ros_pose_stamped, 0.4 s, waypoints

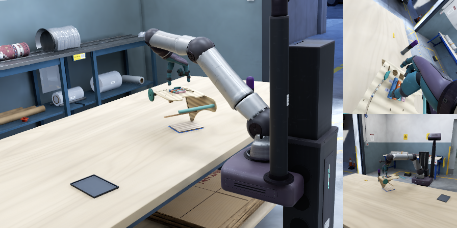R 600 -253 209, -1 0 -100, -48 -88 0, 54, tips 15 0 125, 15 94 125, 7 44 74, -10 40 66, -22 39 60. Base. Camera -555 1279 622, 60 -75 -28, -79 -60 -6
pose: {position: {x: 0.6003, y: -0.2535, z: 0.2089}, orientation: {x: 0.969, y: -0.247, z: -0.003, w: 0.000}}
gripper: {position: 0.0542}
thumb: {thumb_x: 0.0153, thumb_y: -0.0004, thumb_z: 0.1248}
index: {index_x: 0.0151, index_y: 0.0943, index_z: 0.1250}
middle: {middle_x: 0.0066, middle_y: 0.0435, middle_z: 0.0736}
ring: {ring_x: -0.0103, ring_y: 0.0399, ring_z: 0.0659}
little: {little_x: -0.0216, little_y: 0.0395, little_z: 0.0598}
base: {forward: 0.0000, left: 0.0000, turn_left: 0.000}

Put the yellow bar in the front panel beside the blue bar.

pose: {position: {x: 0.6011, y: -0.2546, z: 0.2084}, orientation: {x: 0.968, y: -0.251, z: -0.002, w: -0.001}}
gripper: {position: 0.0534}
thumb: {thumb_x: 0.0154, thumb_y: 0.0005, thumb_z: 0.1248}
middle: {middle_x: 0.0066, middle_y: 0.0436, middle_z: 0.0733}
ring: {ring_x: -0.0100, ring_y: 0.0408, ring_z: 0.0648}
little: {little_x: -0.0215, little_y: 0.0395, little_z: 0.0599}
base: {forward: 0.0000, left: -0.0940, turn_left: 0.002}
